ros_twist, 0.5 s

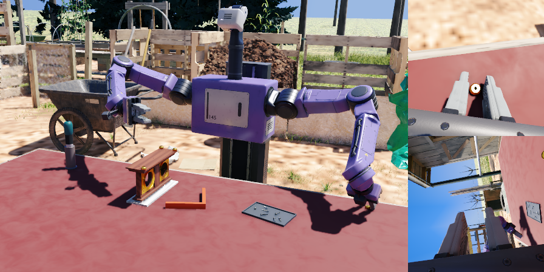R 535 -121 281, 42 91 0, 0 0 -100, 30. L 280 598 19, -69 16 -71, 23 97 0, 25. Base. Camera 1642 650 593, -86 -43 -27, -45 89 2

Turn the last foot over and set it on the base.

right_twist: {linear: {x: 0.000, y: 0.000, z: 0.000}, angular: {x: 0.00, y: 0.00, z: 0.00}}
right_gripper: {position: 0.030}
left_twist: {linear: {x: 0.000, y: 0.000, z: 0.000}, angular: {x: 0.00, y: 0.00, z: 0.00}}
left_gripper: {position: 0.012}
cmd_vel: {linear: {x: 0.000, y: 0.000}, angular: {z: 0.000}}
